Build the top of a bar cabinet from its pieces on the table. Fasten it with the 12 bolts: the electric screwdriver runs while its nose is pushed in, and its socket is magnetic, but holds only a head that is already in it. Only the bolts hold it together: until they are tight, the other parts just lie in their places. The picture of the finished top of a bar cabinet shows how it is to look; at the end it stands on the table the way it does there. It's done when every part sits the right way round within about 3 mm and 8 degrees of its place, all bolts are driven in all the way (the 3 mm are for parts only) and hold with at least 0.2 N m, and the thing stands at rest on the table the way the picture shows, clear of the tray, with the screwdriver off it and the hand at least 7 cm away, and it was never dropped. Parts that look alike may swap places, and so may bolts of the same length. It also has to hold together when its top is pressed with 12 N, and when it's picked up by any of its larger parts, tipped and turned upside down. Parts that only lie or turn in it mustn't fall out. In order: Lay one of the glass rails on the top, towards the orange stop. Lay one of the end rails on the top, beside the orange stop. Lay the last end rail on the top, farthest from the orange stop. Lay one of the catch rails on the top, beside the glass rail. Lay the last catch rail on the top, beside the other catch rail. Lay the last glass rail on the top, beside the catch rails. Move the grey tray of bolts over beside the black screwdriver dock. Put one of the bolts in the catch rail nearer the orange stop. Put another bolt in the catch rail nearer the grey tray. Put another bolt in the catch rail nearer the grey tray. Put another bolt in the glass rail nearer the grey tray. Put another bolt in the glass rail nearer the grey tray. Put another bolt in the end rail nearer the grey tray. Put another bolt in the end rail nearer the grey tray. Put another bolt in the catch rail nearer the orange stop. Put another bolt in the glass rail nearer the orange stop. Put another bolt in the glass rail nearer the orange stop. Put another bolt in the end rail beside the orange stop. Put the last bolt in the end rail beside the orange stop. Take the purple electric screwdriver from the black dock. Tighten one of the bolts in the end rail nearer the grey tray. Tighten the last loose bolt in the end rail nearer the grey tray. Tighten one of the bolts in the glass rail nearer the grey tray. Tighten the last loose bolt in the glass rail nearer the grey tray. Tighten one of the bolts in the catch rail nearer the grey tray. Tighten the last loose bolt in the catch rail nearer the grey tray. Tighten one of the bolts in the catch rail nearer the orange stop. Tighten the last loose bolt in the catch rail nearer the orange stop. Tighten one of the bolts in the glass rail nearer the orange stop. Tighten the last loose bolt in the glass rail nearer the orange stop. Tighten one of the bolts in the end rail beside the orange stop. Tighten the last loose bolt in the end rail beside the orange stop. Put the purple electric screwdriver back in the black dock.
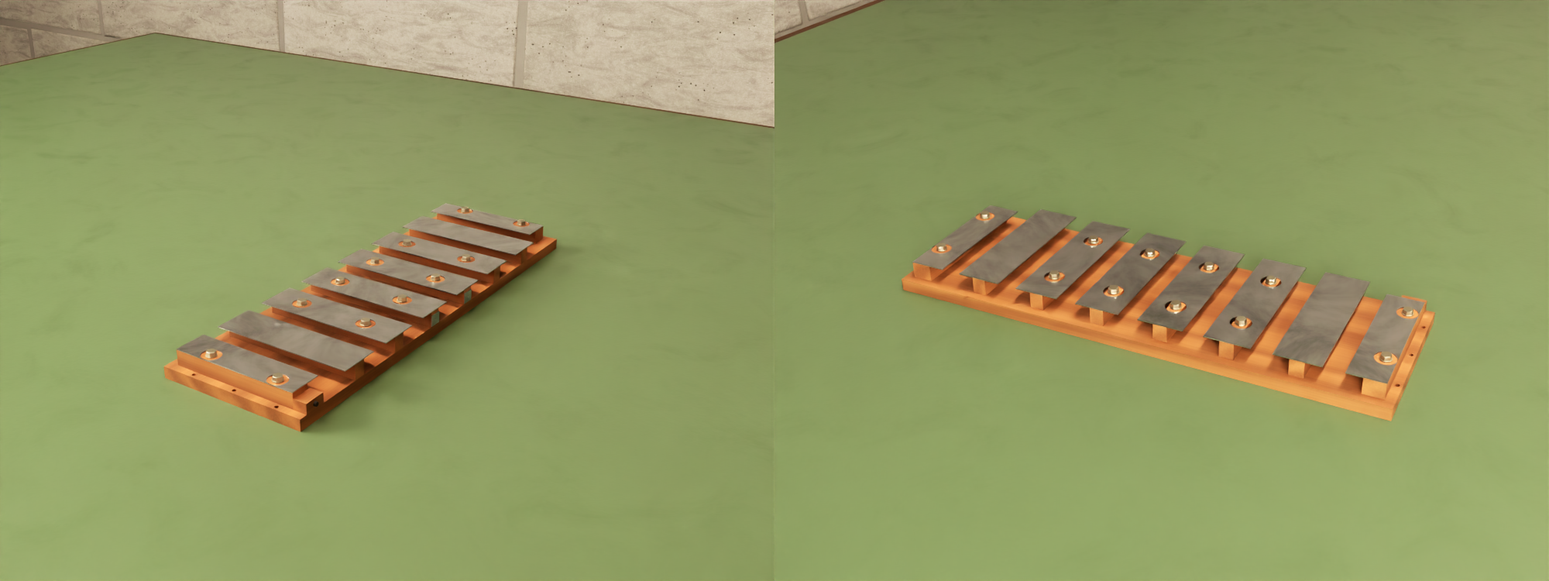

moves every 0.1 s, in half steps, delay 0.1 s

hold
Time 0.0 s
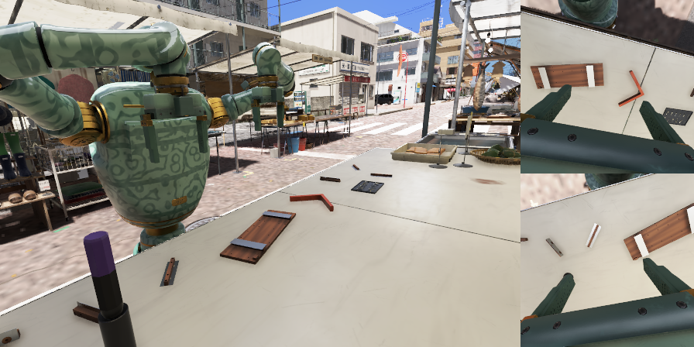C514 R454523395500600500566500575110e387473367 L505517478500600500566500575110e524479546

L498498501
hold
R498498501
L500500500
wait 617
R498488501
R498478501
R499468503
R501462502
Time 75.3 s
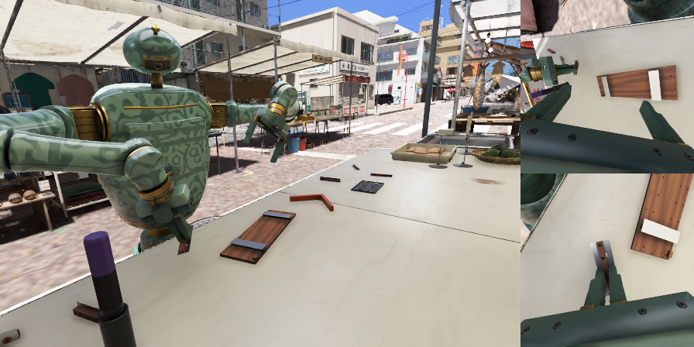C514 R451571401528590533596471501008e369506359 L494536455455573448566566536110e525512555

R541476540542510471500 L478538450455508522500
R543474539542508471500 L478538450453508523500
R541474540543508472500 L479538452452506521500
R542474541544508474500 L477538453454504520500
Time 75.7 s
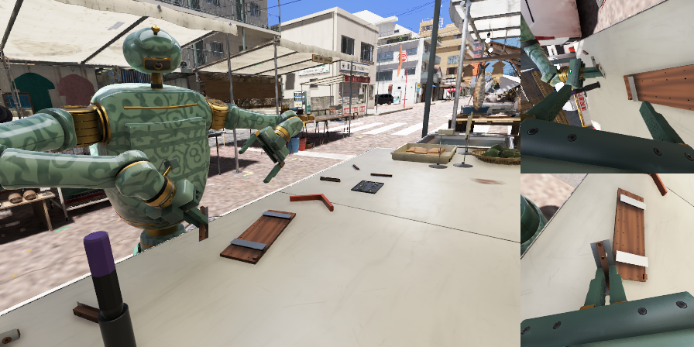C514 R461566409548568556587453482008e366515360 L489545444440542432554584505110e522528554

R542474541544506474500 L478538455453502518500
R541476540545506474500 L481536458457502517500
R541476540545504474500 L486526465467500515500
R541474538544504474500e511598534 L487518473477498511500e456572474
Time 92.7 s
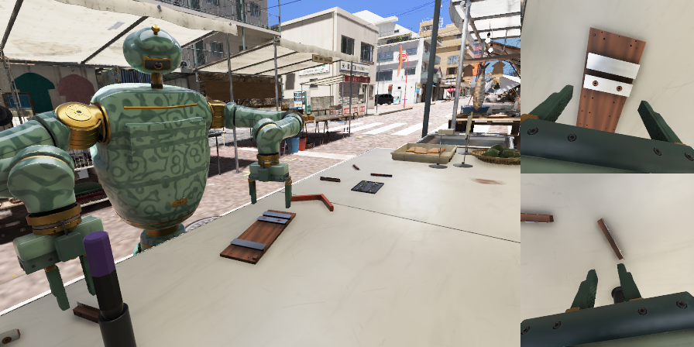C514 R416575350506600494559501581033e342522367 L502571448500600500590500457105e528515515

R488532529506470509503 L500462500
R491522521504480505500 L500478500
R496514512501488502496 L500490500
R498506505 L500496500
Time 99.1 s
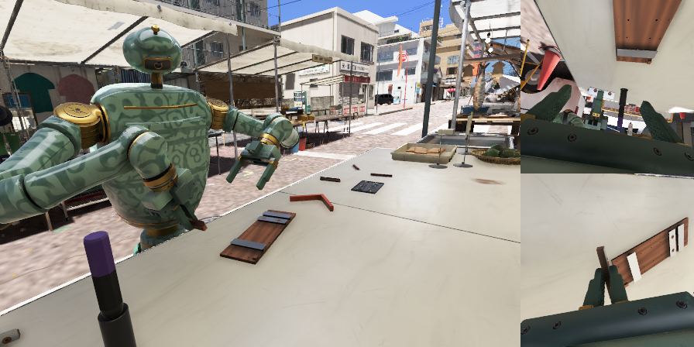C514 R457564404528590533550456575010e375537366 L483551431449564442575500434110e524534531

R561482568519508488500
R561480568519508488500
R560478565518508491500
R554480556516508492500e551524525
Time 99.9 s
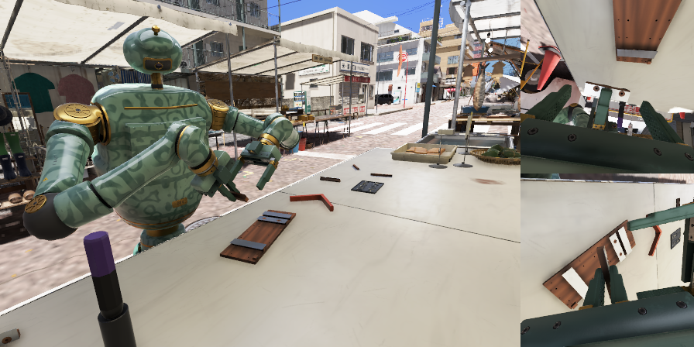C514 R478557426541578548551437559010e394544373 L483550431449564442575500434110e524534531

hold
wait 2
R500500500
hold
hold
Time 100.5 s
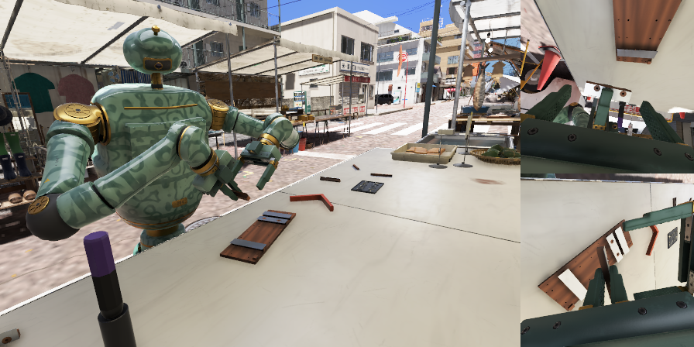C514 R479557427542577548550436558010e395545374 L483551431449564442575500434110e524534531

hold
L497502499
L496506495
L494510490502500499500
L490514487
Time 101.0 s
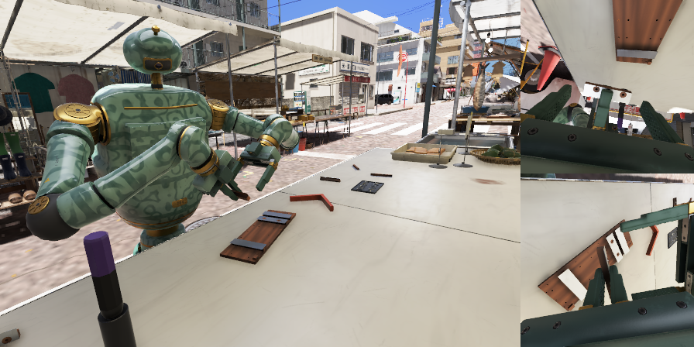C514 R479557427542577548550436558010e395545374 L482552430449565443575500434110e524534530

L488514485501500497500
L488514485
L489512487
L490510491
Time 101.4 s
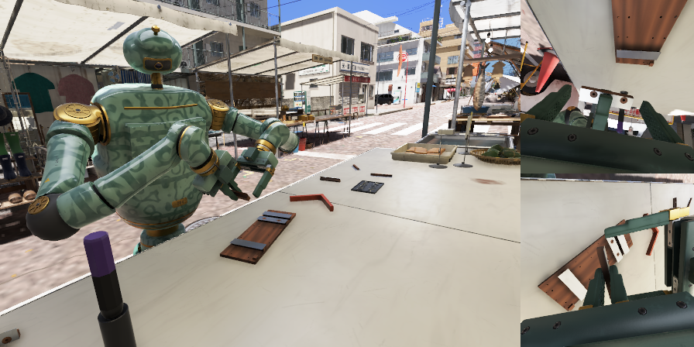C514 R479557427542577548550436558010e395545374 L480555427450565443575500434110e523536527

L493508494
L494504496
L497502497
hold
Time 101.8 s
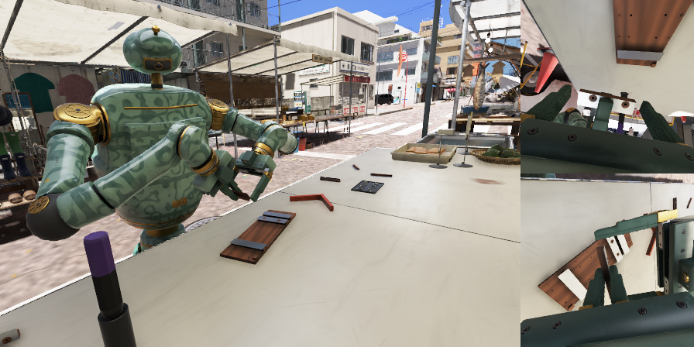C514 R479557427542577548550436558010e395545374 L478557425450565443575500434110e522537525

hold
L498498501500500500460
L498498501500500500460
L498498501500500500460
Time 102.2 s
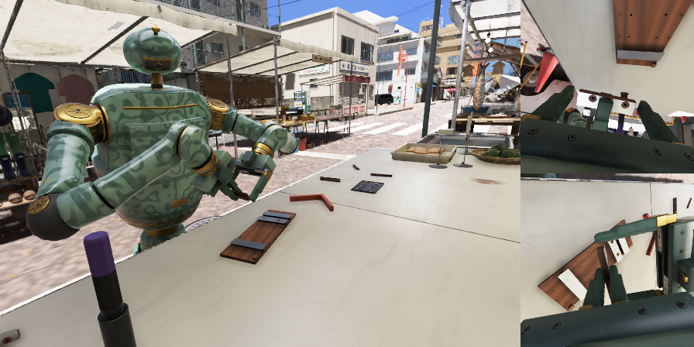C514 R479557427542577548550436558010e395545374 L478557425450565443575500434088e522537525

L501498502500500500490
L501498502500500500490
L500500500500500500490
hold
hold
L499498503
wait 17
R498500501500500500520
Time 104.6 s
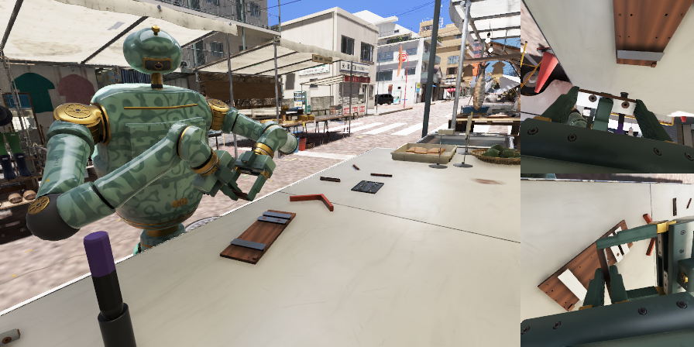C514 R479557427542577548550436558010e395545374 L478557425450565443575500434086e522537525

hold
hold
R497494499
R495488493
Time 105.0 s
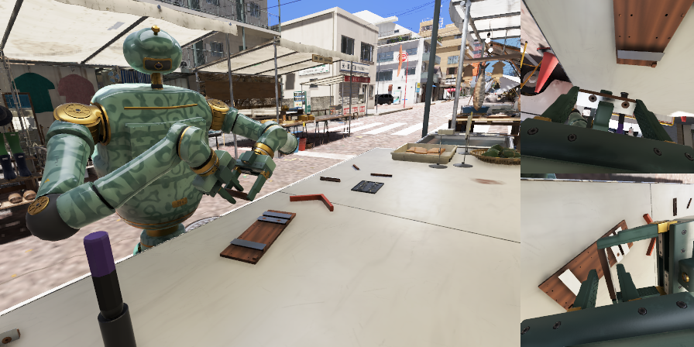C514 R479557427542577548550436558030e395545374 L478557425450565443575500434086e523537525

R489478487
R484466481
R476456473 L501498502
R472452468 L504496505
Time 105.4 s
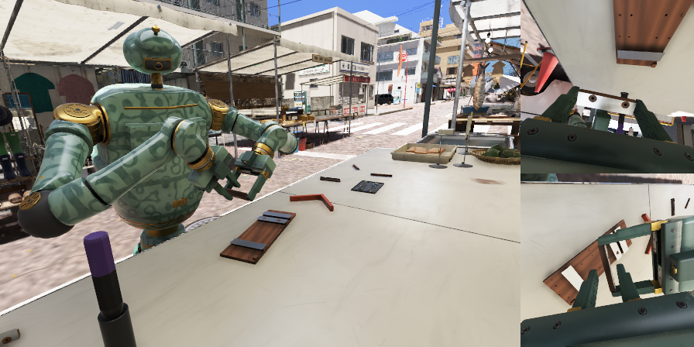C514 R476551423542577548550436558030e392540370 L478557425450565443575500434086e523537525

R468458461499502503500e472468479 L510498515506500498500
R464470452495502504500 L520504529510498494500
R458488441492504507500 L532518543519496488500
R455504430487508511500 L542532557528492485500
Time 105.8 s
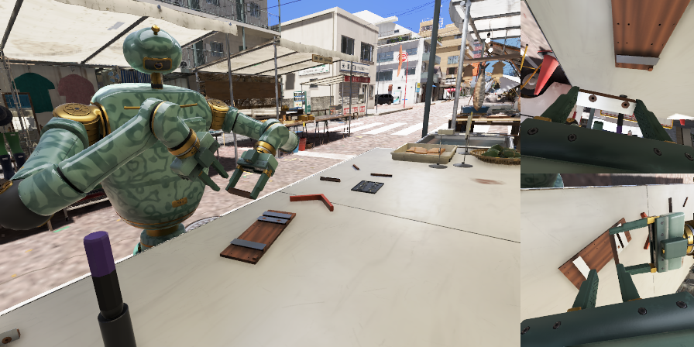C514 R468544413542579545553438559030e383533365 L482557430453570446576501435086e524533529

R453516424485510512500 L548542567535490480500
R450522421484512513500e444484490 L552550576540488476500
R448526417484512513500 L555552579542488475500
R447530415482512514500 L556554577543486472500
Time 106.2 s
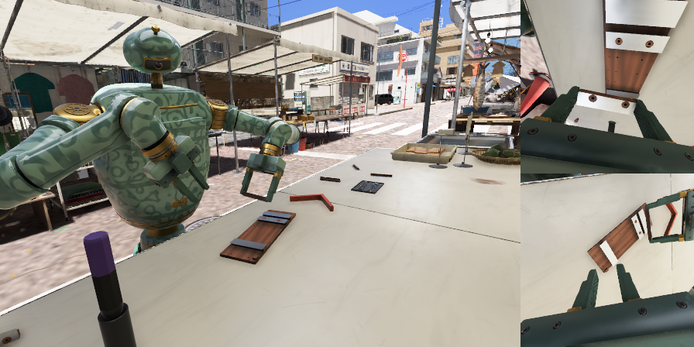C514 R459547398538586535561449560030e374529362 L491566443467586461581505441086e526528534

R445530416482512514500 L555554573540486471500
R445528416484512513500 L554552571538486472500
R445528416484512513500 L546546562534488476500
R446528418481512512500 L536536548524492480500
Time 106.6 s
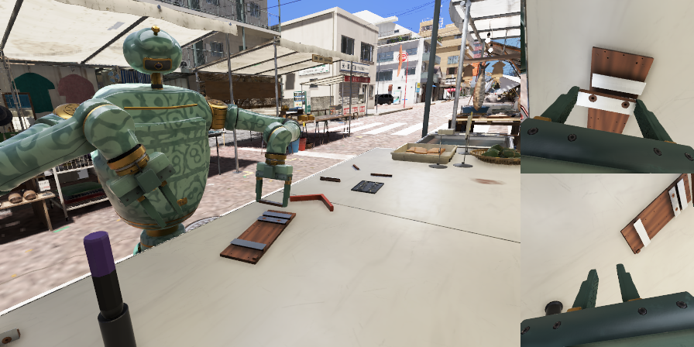C514 R447553379532593520571463559030e361525362 L504578459489598487588504452086e527523537

R446528418481512512500 L524524534516494485500
R446526418481514512500 L512512519510496492500
R448528417480514510500e465498509 L506504509
R448530417482512509500
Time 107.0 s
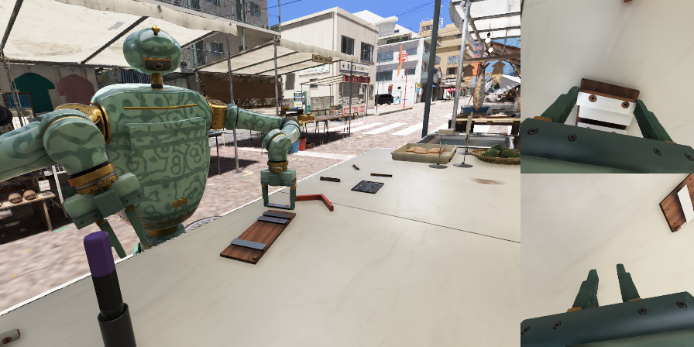C514 R434560358524597502581479555030e349522364 L510584467500600500590500457086e527523537

R451528425484512508500
R458524433484512508500
R468518450488508507500
R477510468491504504500
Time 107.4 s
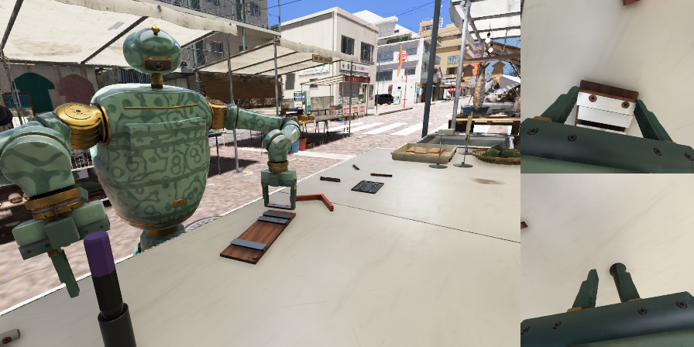C514 R424566342517598490586490550030e344521366 L510584467500600500590500457086e527523537

R486504482494502502500
hold
hold
R501500502
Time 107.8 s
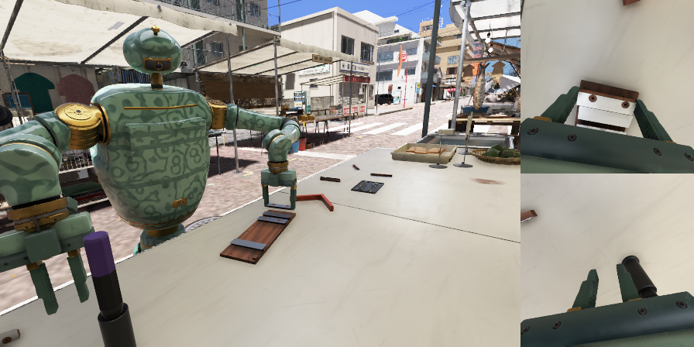C514 R421568339515598486587493549030e343521366 L510584467500600500590500457086e527523537

hold
hold
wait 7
L500502500
L501506497497500499500
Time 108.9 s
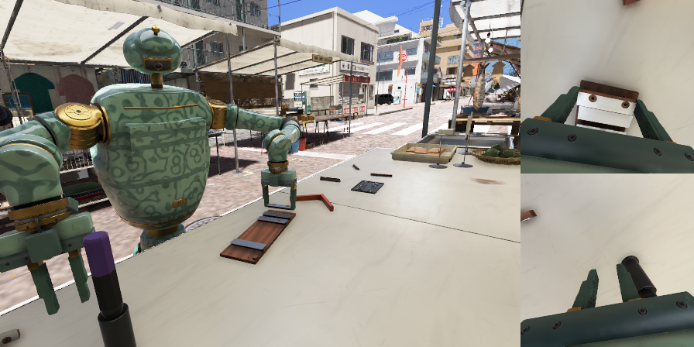C514 R421568339515598486587493549030e343521366 L510584467500600500590500457086e527523537

L501508497
L500508500
L498510501
L498510501
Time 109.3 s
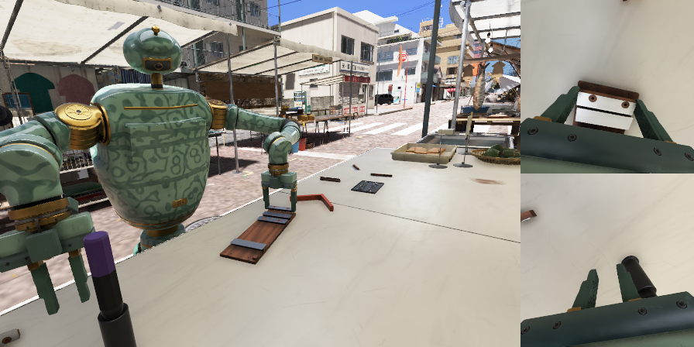C514 R421568339515598486587493549030e343521366 L510586467500600499590499457086e527524537

L498508501
L500508500
L500508500
L500510500
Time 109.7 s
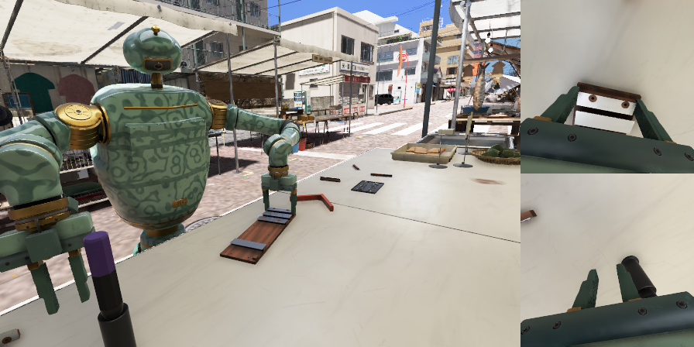C514 R421568339515598486587493549030e343521366 L510588467500600499590500456087e526525537

L500508500
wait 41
L501504497
L501500497497498499514
L501498497497498499509
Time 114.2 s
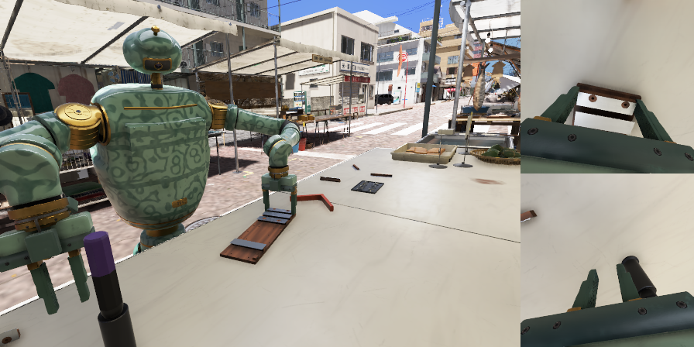C514 R421568339515598486587493549030e343521366 L510588467500600500590500457086e526525537

hold
L498498501
hold
R500490500 L501494502
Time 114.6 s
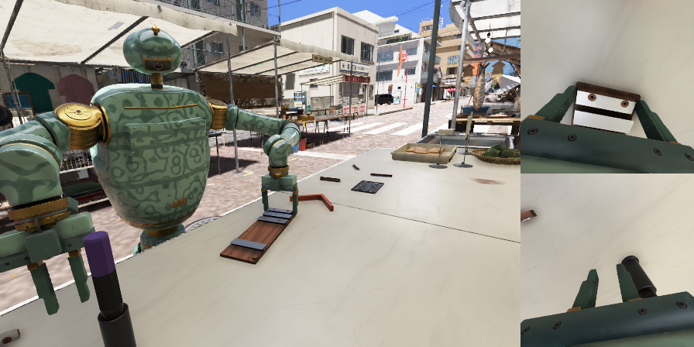C514 R421568339515598486587493549030e343521366 L510588466501600499590499457095e526525537

R500478500 L500486500
R498460501 L498474501
R498446501500502500500 L498464501
R497430499 L501452502
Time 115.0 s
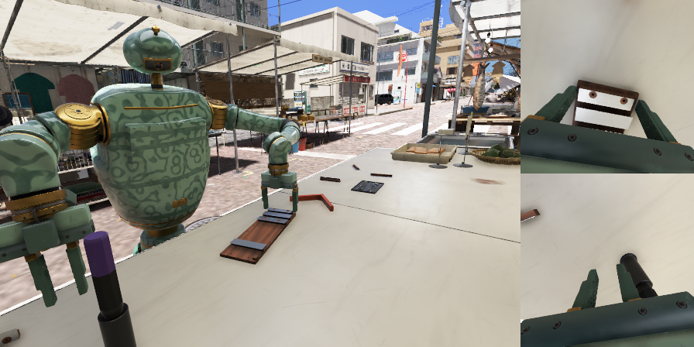C514 R421561339516598486587493549030e344518365 L510583466501600498590499457095e527522537

R498418501 L501442502
R499414503 L500436500
R500414504 L500434500
R499424503 L499446503
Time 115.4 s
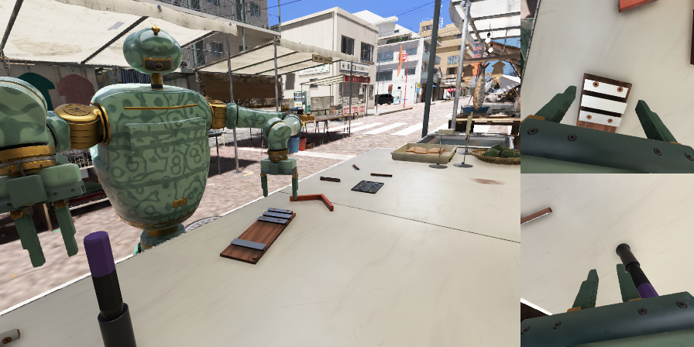C514 R421543339516598486587493548030e347513363 L510570466501600498590498457095e529514537

R499436498 L499460503
R499456498 L500476500
R500472500 L499490498
R500484500
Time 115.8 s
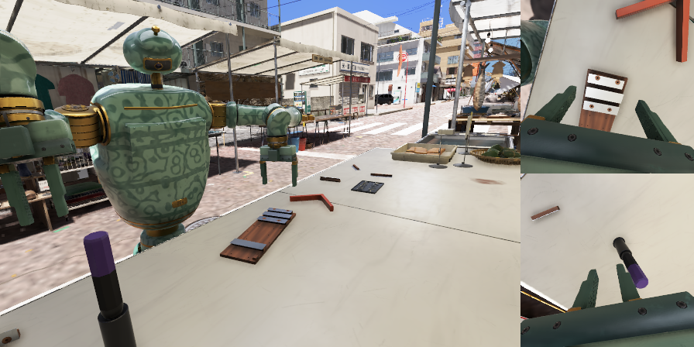C514 R421531339516598486587493548030e349509362 L510563467501600498590499457095e529511537

hold
hold
hold
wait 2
B500500496
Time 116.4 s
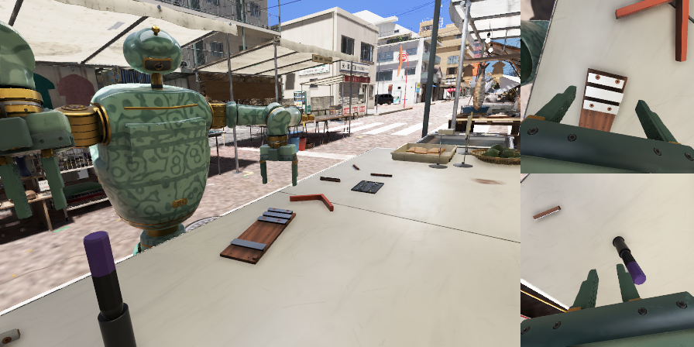C514 R421529339515598486587493548030e350508362 L510563466501600498590499457095e529511537

B499500484
B497500467
B496500452
B496499443
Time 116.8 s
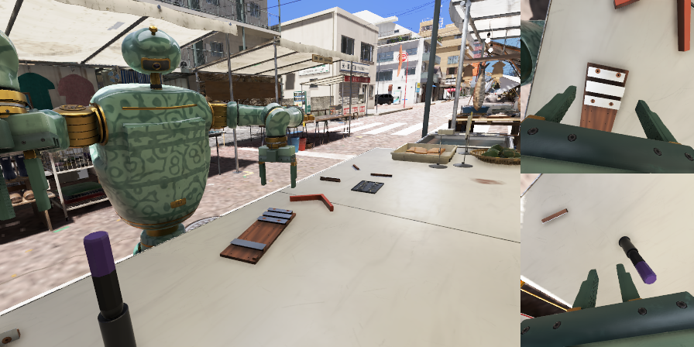C514 R409529338514598485591493542030e336508367 L507563459500600498587499451095e531511525

B496499442
B497500449
L501498502 B498500462
B498500479
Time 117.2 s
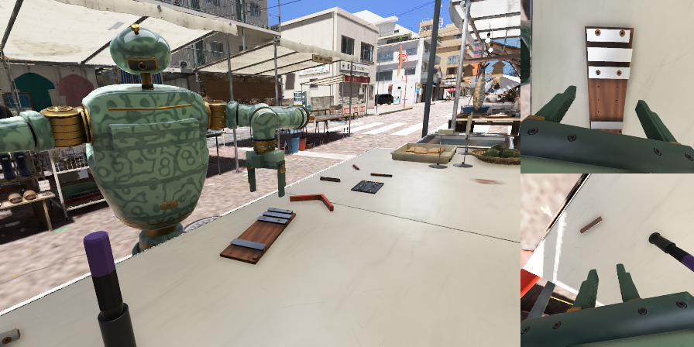C514 R381529338512598483596493527030e316508378 L497563441500600498578499437095e532511504

hold
hold
hold
hold
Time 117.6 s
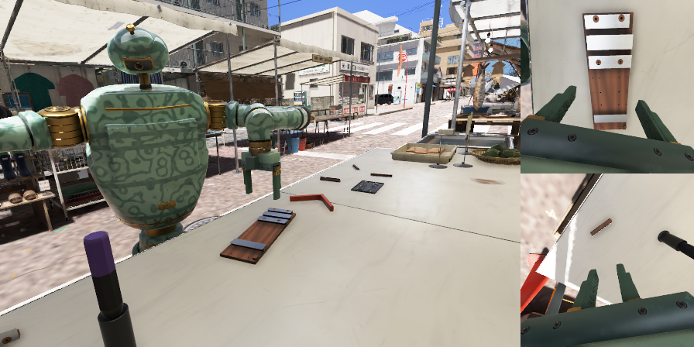C514 R377529339511598483597493525030e314508379 L496563439500600498576499436095e532511503

hold
hold
hold
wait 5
R499508503502506499500
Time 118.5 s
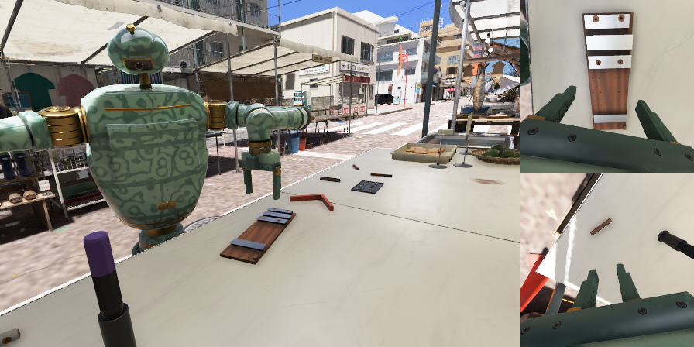C514 R377529339511598483597493525030e314508379 L496563439500600498577499436095e532511503

R499518503504512499500
R499536503506522498500
R500552504508532499500
R500564504510542498500
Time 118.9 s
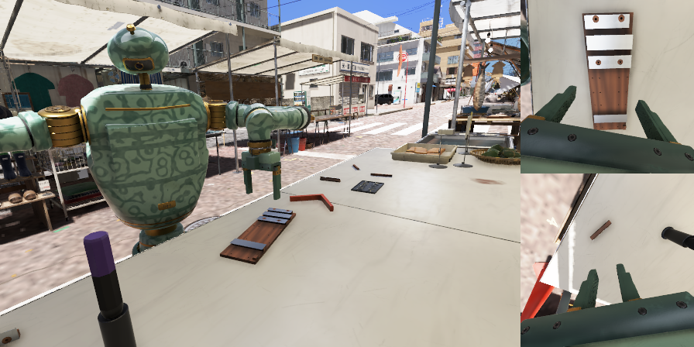C514 R377537339510598485599492508030e313510380 L496563439500600498577499436095e532511503

R500572504510548498500
R501576504511552500500
R501574504511552500500
R502574506510552498500
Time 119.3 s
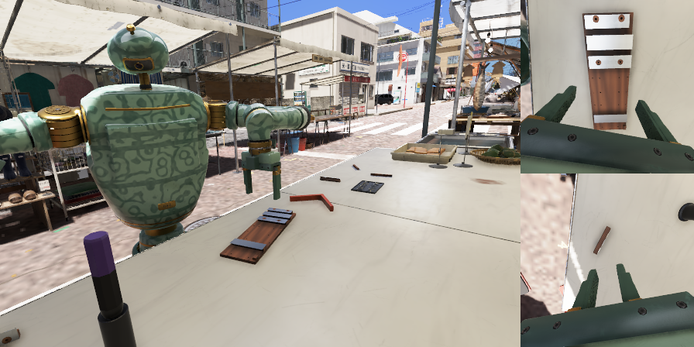C514 R377552340506599490596492473030e313513380 L496563439500600498577499436095e532511503

R500574506509550501500
R500572506510550503500
R502574506507552502500
R502568506505546502500
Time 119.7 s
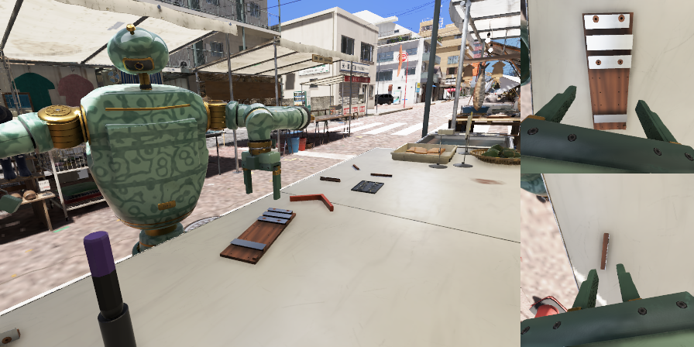C514 R378571341502600496575496434030e315519380 L496563439500600498577499436095e532511503

R501556504505538502500
R499540503504528500500
R497526503503518501500
R499514503
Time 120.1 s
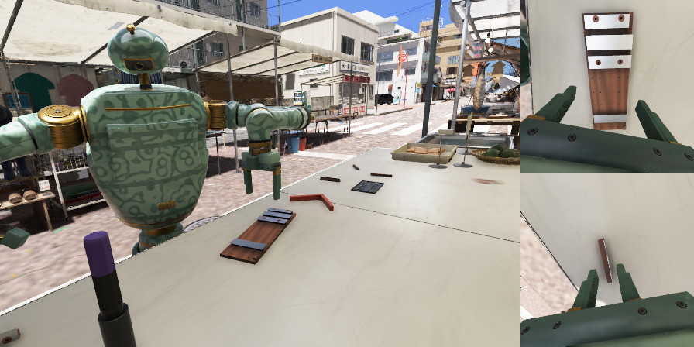C514 R378581341500600500558500418030e316522380 L496563439500600498577499436095e532511503

R500504500500502500500
R500498500
hold
hold
hold
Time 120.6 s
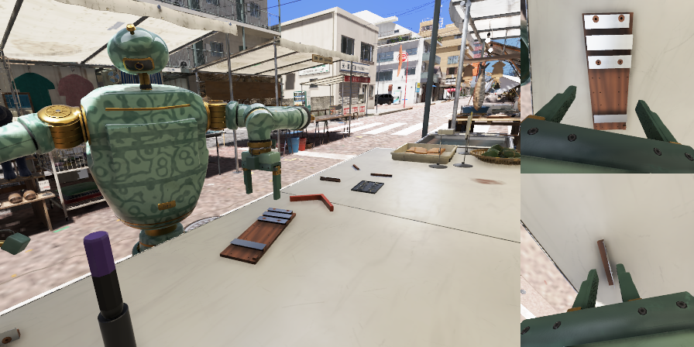C514 R378582341500600500557500418030e317523380 L496563439500600498577499436095e532511503

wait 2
R499502503
R499508503
R501518502
R501524502
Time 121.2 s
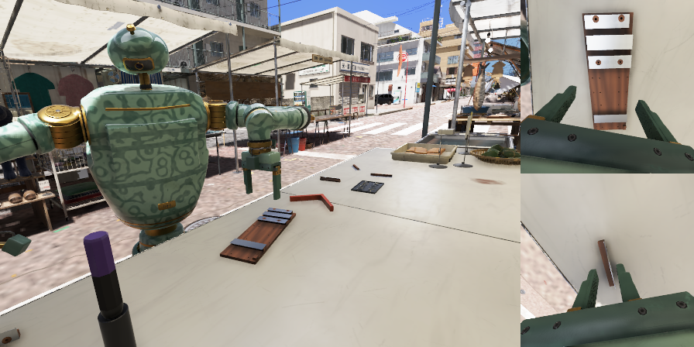C514 R378583341500600500557500418030e317523380 L496563439500600498577499436095e532511503

R501526502
R500524500
R500516500
R501510502
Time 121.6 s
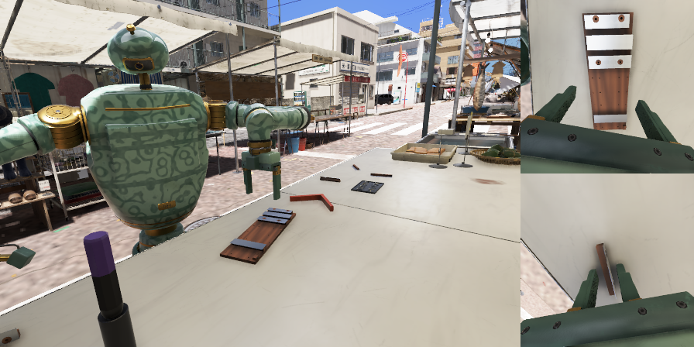C514 R378589341500600500557500418030e317525380 L496563439500600498577499436095e532511503

hold
hold
R498500501500500500470
hold
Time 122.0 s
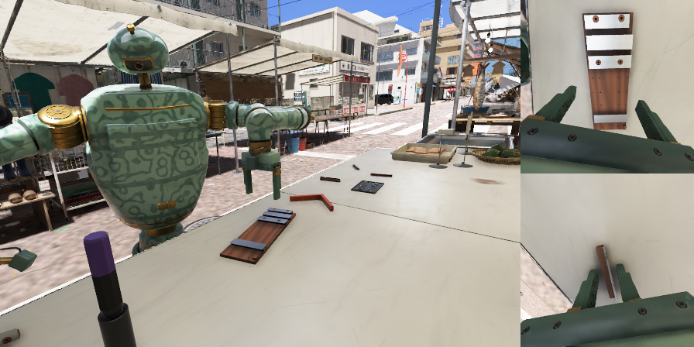C514 R378590341500600500557500418030e318526380 L496563439500600498577499436095e532511503

hold
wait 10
R500496500 L498498501500498500500
R500490500 L496496500501492502500
R500480500 L490494497500486506505
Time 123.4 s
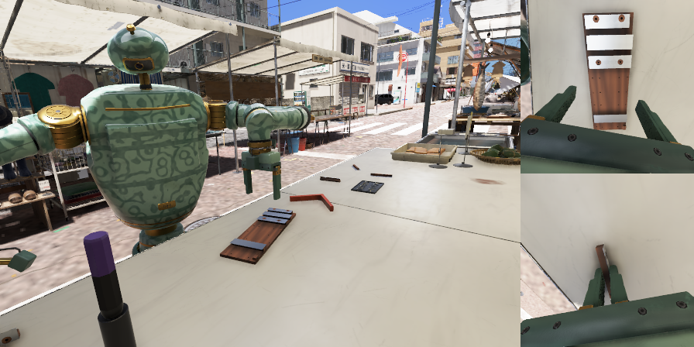C514 R378589341500600500557500418010e317525380 L496562439500600499577499437095e532511502

R501468502499498498500 L484492493502474510500
R506458509501496497500 L481488490503464514500
R515454522503492497500 L476486488505456517500
R529458536504488494500 L471486488508450520500
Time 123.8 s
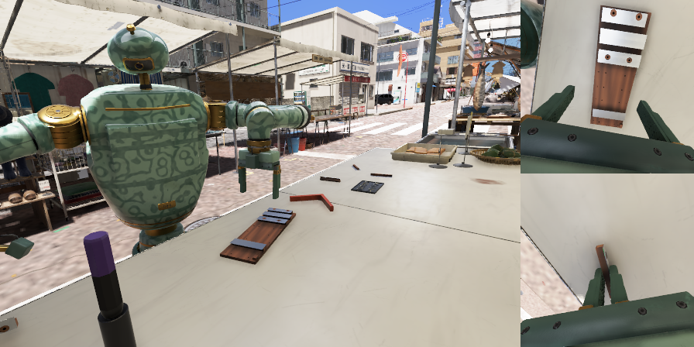C514 R379583342501600500558500419010e316523380 L493561438493600499588506452100e532509501

R546462551506482489500 L473484485510450520500
R556468562509476486500 L472484483510450520503
R563472568509472484500 L470484484512450519500
R567472572508472482500 L473486485514450518500
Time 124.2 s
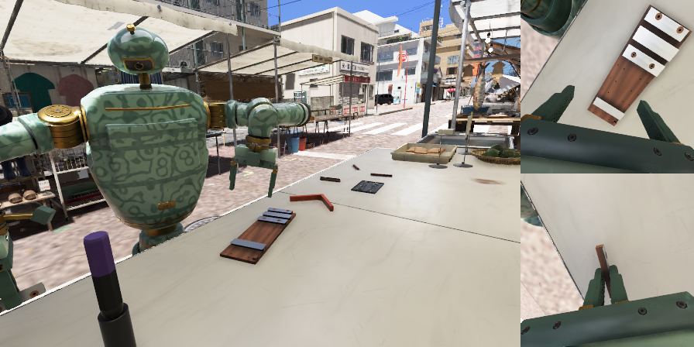C514 R390574354509599506571498429010e318522379 L486557434476597501597524494103e531507498

R568470574507472480500 L473486485516450519500
R569470576507472480500e525518492 L473484485518452519504
R568472574507474480500 L473484485518454519500
R566472575506474478500 L473486487521454520500
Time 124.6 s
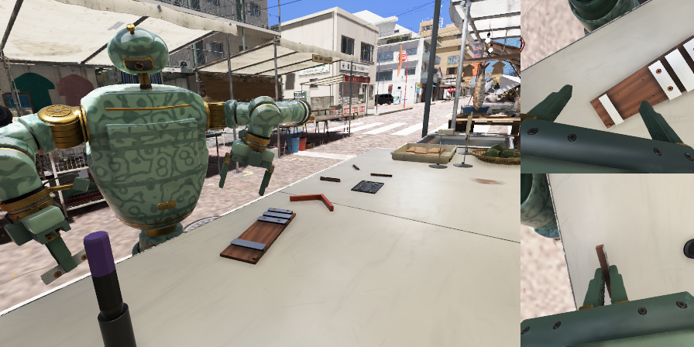C514 R405568371521597514583489446010e324525377 L480554430463593502587535534107e531505495

R566470575505472479500 L471486488523454519500
R566470575502472478500 L471484488524454518500
R565472573502474478500 L473484487526456518500
R565472573502476478500 L471484486529458519500
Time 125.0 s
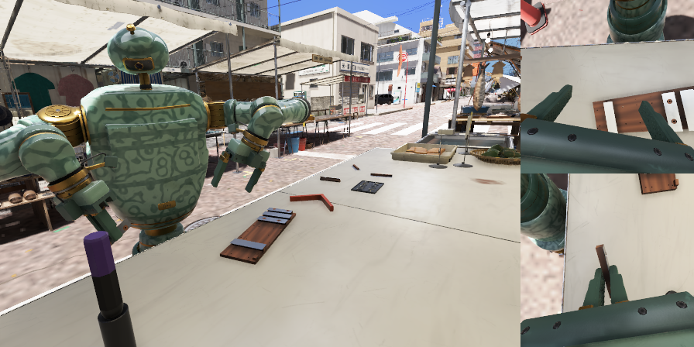C514 R418562385531593521590478461010e330527375 L474552427450587502567536565107e530504493

R566470571501476476500e554530496 L471484486529460519500
R568470570501476474500 L471484488531460518500
R567472572499476475500 L473484487533460517500
R563472572499478475500 L473486487535460518500
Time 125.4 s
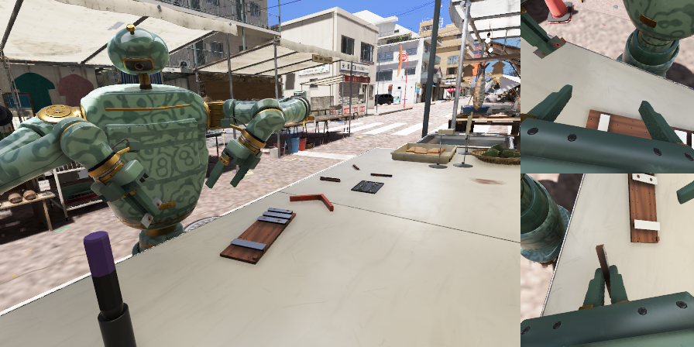C514 R433556401543586528590462479010e342533374 L468548424438578504537525590107e529502489

R558474565498480477500 L471486486535462518500
R549480554499484481500e554526511 L471484486537464518500e494512485
R533484541499488486500 L473484485539466517500e495530487
R519490527499492492500 L473486487539468517500
